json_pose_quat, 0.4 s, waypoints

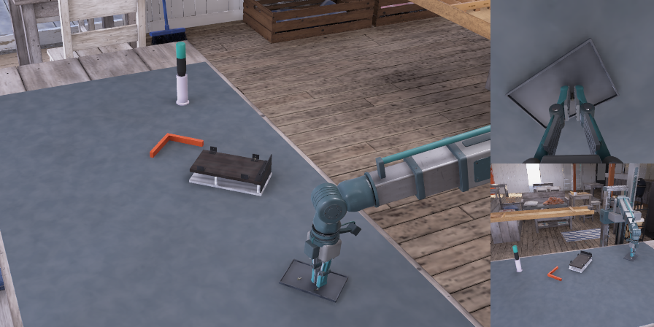R 616 -165 18, 1 0 -100, -15 99 0, 6. Base. Camera 1311 812 1097, -38 -76 -54, -90 43 2
{"arm": {"position": [0.616, -0.165, 0.018], "rotation": [0.006, -0.075, 0.997, -0.001], "gripper": 0.006}, "base": [0.000, 0.000, 0.000]}

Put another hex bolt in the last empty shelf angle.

{"arm": {"position": [0.617, -0.165, 0.022], "rotation": [0.007, -0.092, 0.996, -0.001], "gripper": 0.004}, "base": [0.000, -0.001, 0.000]}
